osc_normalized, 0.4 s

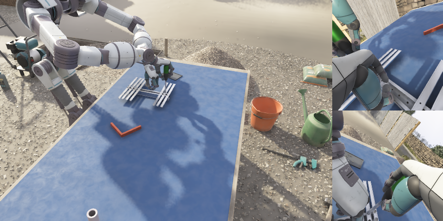R 785 -20 162, 17 11 -98, 56 81 19, 21, tips 21 39 153, 34 78 154, 8 81 154. L 685 -27 47, 1 -20 -98, -86 49 -11, 0, tips 24 -45 133, 27 -72 136, 8 -54 93. Base. Camera 1220 -1434 968, -23 77 -59, 95 30 2

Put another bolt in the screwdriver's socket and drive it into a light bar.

[-0.002, -0.015, -0.001, 0.000, 0.000, 0.000, 0.91, 0.000, 0.000, 0.000, 0.000, 0.000, 0.000, 0.000, 0.000, 0.000, 0.000, 0.000, 0.000, 0.000, 0.000, 0.000, 1.00, 0.000, 0.000, 0.000, 0.000, 0.000, 0.000, 0.000, 0.000, 0.000, 0.000, 0.000, 0.000]
